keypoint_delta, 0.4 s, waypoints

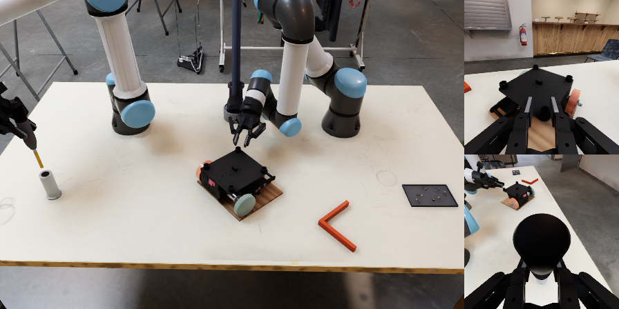R -591 665 893, 75 62 -21, -28 0 -96, 33. L 32 805 1020, -27 29 -92, -96 -2 28, 27. Camera 937, 0 65 76, 100 0 0

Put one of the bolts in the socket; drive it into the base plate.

R500499500497500491502500510 L554433457501532513501548520
